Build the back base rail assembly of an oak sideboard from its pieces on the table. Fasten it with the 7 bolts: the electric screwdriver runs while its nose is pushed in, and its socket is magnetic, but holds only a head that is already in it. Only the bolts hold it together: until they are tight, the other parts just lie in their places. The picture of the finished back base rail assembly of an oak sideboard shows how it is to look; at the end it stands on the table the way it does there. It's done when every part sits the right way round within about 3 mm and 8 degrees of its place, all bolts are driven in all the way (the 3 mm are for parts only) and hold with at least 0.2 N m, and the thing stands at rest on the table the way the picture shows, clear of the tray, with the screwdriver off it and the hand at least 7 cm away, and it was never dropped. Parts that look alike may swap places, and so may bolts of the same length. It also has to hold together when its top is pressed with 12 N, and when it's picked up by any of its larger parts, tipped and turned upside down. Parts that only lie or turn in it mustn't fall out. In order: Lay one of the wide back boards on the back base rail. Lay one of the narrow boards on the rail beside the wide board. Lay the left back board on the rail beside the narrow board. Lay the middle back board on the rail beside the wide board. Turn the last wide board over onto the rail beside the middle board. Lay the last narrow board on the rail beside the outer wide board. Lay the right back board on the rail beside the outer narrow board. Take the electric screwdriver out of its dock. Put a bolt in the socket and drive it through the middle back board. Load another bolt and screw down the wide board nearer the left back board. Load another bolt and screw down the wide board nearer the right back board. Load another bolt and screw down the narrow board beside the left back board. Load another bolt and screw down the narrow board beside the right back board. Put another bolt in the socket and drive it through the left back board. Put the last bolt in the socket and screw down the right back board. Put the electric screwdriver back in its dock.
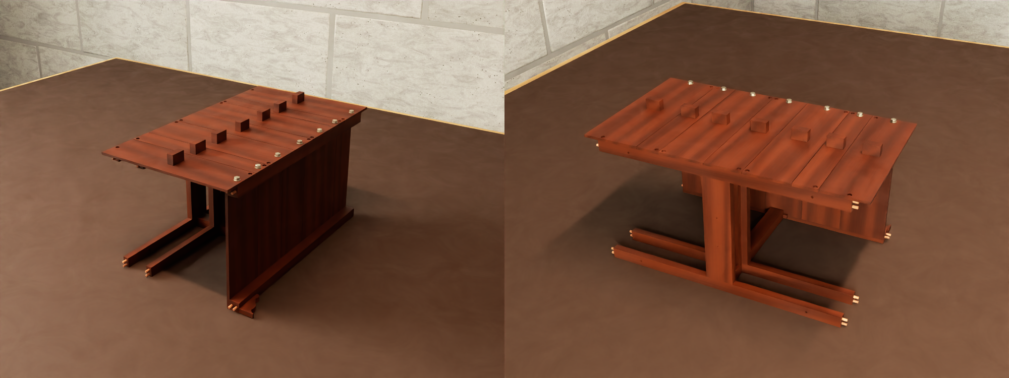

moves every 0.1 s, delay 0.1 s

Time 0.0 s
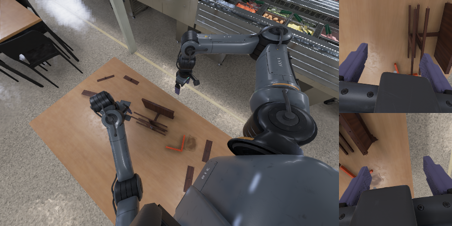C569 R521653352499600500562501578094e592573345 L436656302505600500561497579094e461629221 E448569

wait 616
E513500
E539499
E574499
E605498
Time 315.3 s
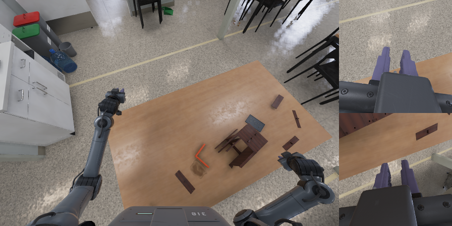C568 R665676253545587521576451543022e582646189 L421657356491561579599514500022e411645223 E500568

B512433507
B512432507
B512432507
B511432507
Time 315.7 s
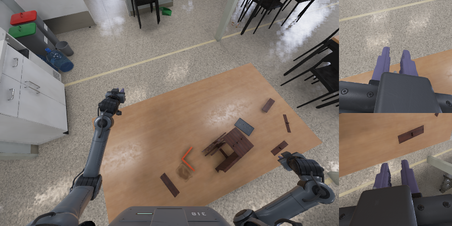C568 R673678252545587521576451542022e592648190 L429659357492561579599514499022e422646225 E500568

B511433507
B511435507
B511439507
B510444506
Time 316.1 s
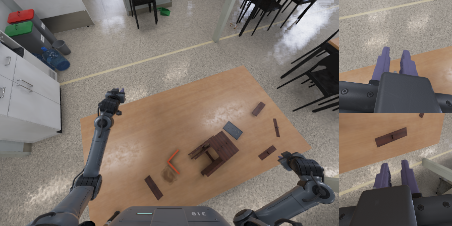C568 R670679258545587521575451543022e590649195 L425660359491561579599514501022e419647227 E500568

B508449505
B507454505
B507461504
B506468503
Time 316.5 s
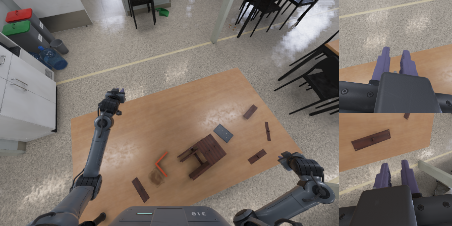C567 R661675253545587520577451541022e575645192 L419656362493561579599514498022e406643230 E500568

B504476503
B502484502
B501492501
hold
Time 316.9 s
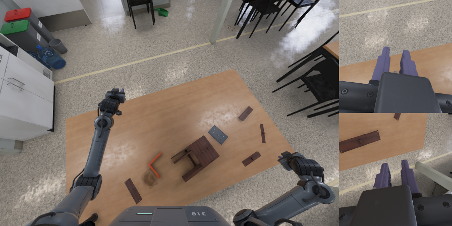C568 R666679249545587521576451542022e581649187 L423660355492561579599514499022e411647222 E500568

hold
hold
hold
hold
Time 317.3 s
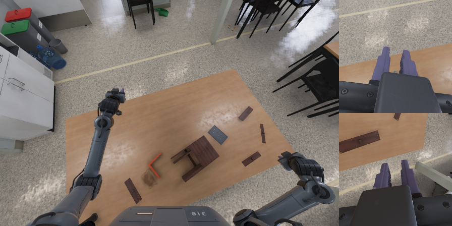C568 R663677248545587521576451542022e579647185 L419658352492561579599514499022e409646220 E500568

hold
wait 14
R500501500
R501505500500500501500
R502511500499501502500
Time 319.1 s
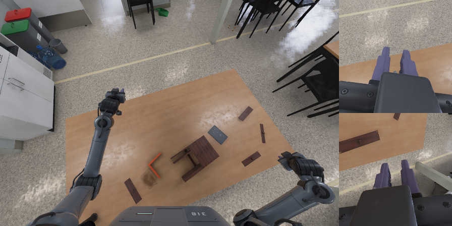C568 R663677248545587521576451542022e579647185 L419658353492561579599514499022e409646220 E500568

R503521500499501504500
R504531499498501506500
R505538498497502508500
R505541498497502509500
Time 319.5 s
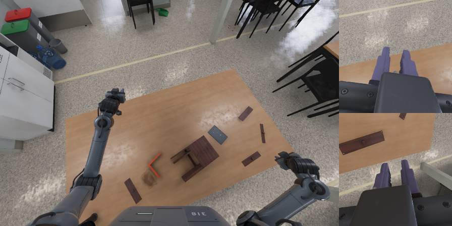C568 R664686247540590518579456542022e582646184 L419658352492561579599514499022e409646220 E500568

R504543498497501509500
R503543497496501509500
R501542498495501510500
R498541500495500510500
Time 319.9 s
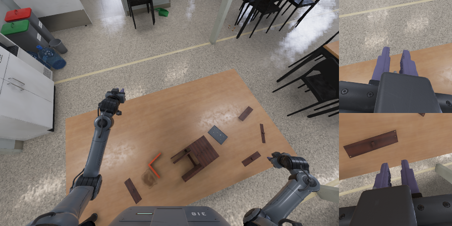C568 R667707246525596511586472542022e591644189 L419658352492561579599514499022e409646220 E500568

R496542499495499511500
R496543497495498511500
R495538497496498511500
R493533497496498510500
